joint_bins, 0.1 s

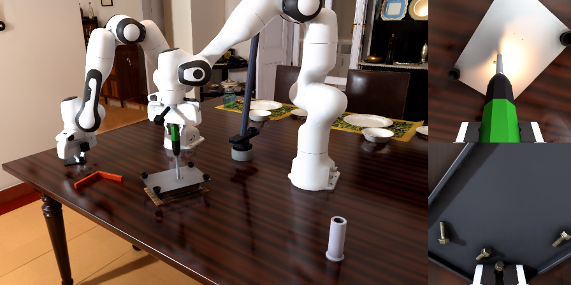R joints -10 28 -13 139 25 15 -149, 476 -576 16, 0 0 -100, -97 -23 0, 6. L joints 31 1 15 133 -2 46 61, 414 -6 237, 2 2 -100, 23 -97 -1, 28. Camera 1250 854 632, -73 -59 -35, -63 78 -2

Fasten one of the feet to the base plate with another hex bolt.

127 127 129 128 126 128 124 0 128 128 128 128 128 128 128 0
